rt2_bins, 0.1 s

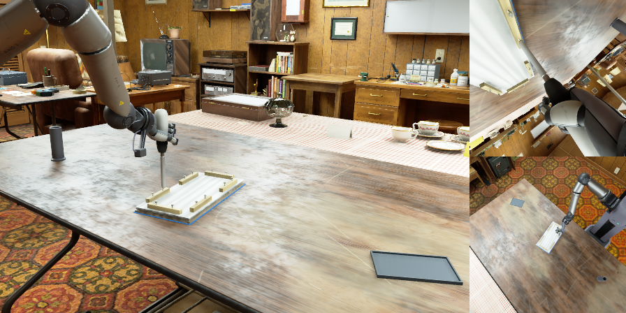R 528 -325 168, 83 -52 -20, 43 82 -37, 0, tips 31 55 86, 17 30 60, 4 29 62, -8 28 60. Base. Camera -295 -1114 438, 77 58 -27, 60 -80 1

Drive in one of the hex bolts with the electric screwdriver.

0 128 128 128 128 128 128 255 128 128 128 128 128 128 128 128 128 128 128 128 128 128 128
